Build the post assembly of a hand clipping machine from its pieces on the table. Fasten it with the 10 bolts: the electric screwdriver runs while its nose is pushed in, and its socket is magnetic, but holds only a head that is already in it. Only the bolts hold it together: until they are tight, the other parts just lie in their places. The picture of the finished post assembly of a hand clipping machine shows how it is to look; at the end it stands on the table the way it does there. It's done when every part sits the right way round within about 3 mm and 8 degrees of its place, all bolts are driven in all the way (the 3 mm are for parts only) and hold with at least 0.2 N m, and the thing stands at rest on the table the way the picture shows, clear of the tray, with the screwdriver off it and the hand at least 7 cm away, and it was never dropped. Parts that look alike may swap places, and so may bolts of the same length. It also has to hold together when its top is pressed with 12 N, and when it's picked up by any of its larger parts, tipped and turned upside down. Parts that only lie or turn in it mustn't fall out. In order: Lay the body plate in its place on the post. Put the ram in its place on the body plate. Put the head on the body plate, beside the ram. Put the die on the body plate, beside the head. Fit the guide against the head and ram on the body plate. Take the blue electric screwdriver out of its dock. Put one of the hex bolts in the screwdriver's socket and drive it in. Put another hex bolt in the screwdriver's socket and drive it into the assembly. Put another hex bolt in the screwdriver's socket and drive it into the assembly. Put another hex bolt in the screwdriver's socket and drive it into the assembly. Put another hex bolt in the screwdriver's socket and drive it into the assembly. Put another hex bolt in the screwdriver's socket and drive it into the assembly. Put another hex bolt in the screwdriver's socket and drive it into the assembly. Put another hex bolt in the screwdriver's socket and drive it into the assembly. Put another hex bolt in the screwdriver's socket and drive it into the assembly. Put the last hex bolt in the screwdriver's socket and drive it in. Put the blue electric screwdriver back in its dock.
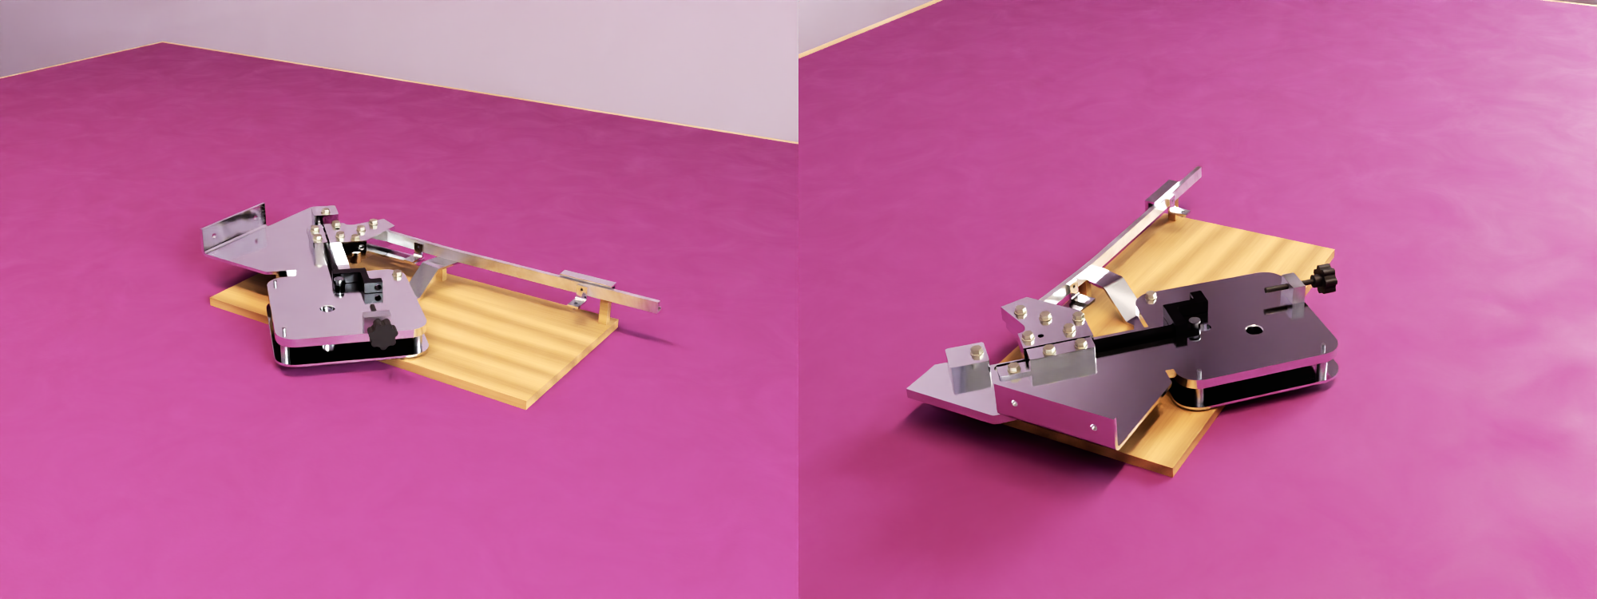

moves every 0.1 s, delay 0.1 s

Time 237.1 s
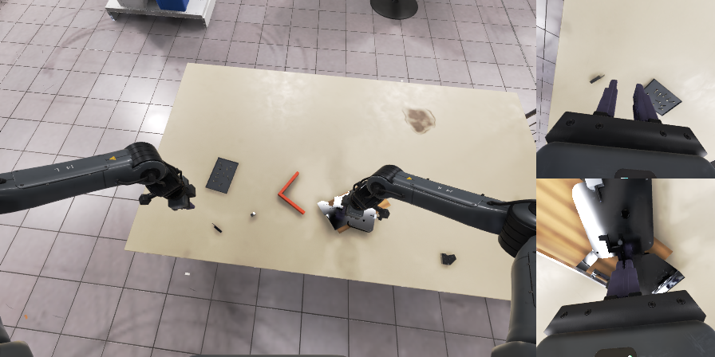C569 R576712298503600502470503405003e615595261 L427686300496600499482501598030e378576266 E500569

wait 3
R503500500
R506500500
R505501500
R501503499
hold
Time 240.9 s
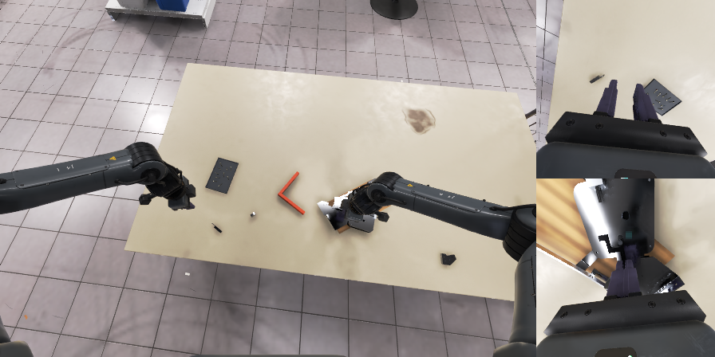C569 R576713297506599509473510404003e617595259 L428686300496600499482501598030e378576266 E500569

R502502497
R502502497498499501500
R501502497497499501500
hold
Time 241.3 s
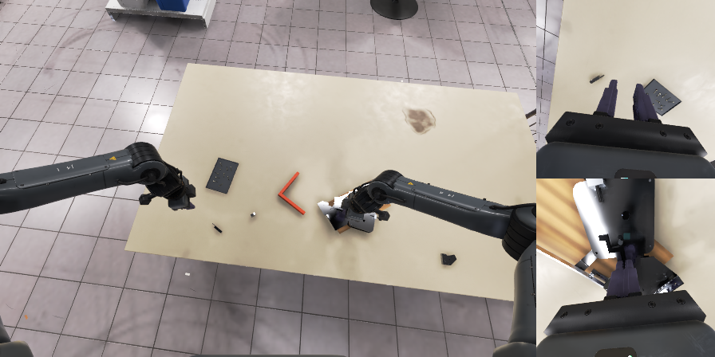C569 R576713297504600506474507404003e617595259 L427686300496600499482501598030e378576266 E500569

R500502498497499501500
R499502499
R498502499498499500500
R498502500499500500500
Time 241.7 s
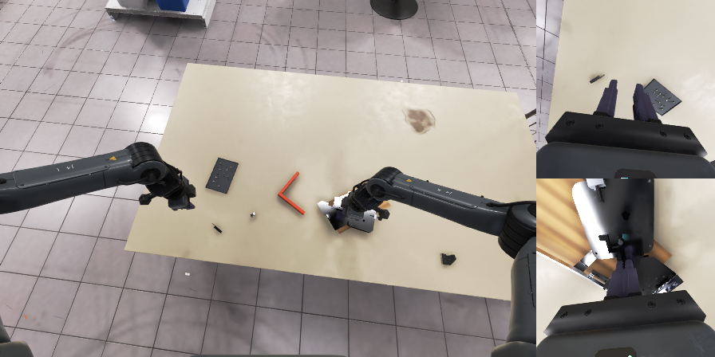C569 R576713297504600503474504404003e615595260 L428686300496600499482501598030e378576266 E500569

R500501501
R501500501500501500500
R502500500
hold
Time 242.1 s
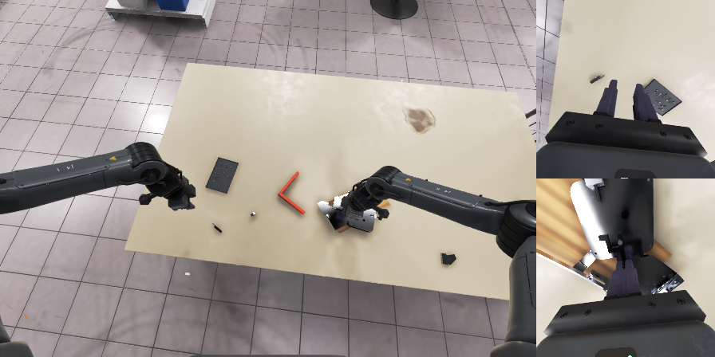C569 R576713298503600502473503404003e615596261 L427686300496600499482501598030e378576266 E500569

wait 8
R501500500500500500490
hold
R501500500500500500515
R501500500500500500512
hold
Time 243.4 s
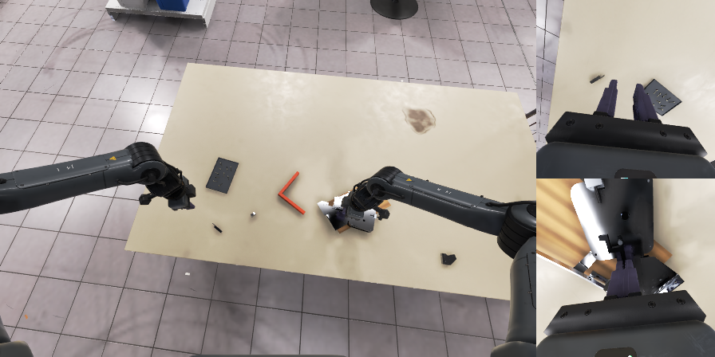C569 R577713297503600502472503404003e615596260 L427686300496600499482501598030e378576266 E500569

hold
R500499500
R500494499
R500488499500499500530
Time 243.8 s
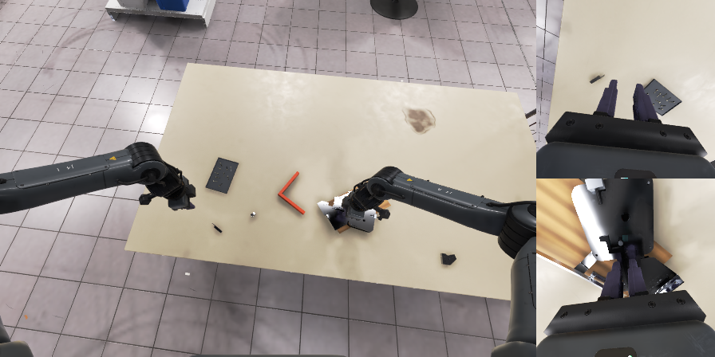C569 R577713297503600502472503404015e615595260 L427686300496600499482501598030e378576266 E500569

R500482499
R500478500500500500500
R499481501
R498488501
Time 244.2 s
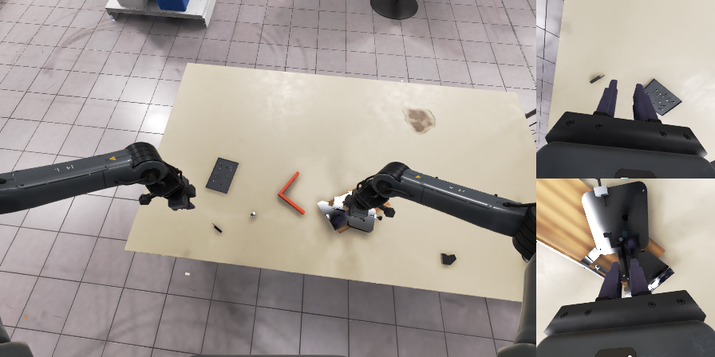C569 R577705297503600503473503404026e618592259 L428686300496600499482501598030e378576266 E500569

R499494501
hold
hold
hold
hold
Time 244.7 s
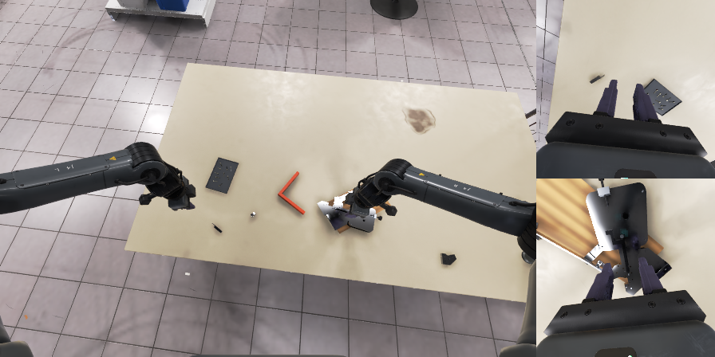C569 R577702298503600502473503404045e619590259 L427686300496600499482501598030e378576266 E500569

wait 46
B501495497
B502482491
B504467483
R506499500 B506455476
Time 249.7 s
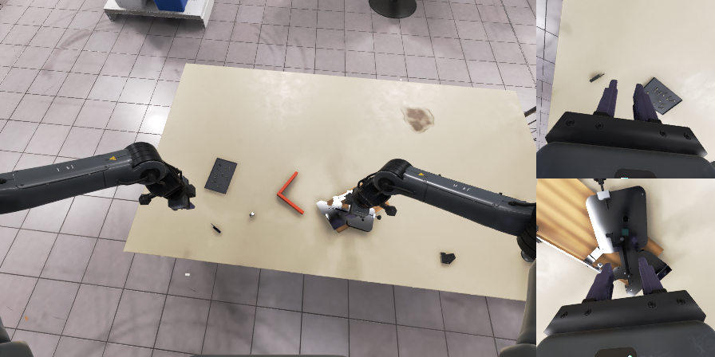C569 R576703297503600502473503404045e620590259 L427686300496600499482501598030e379575266 E500569

B506451474
B505454476
B504464481
B503480489
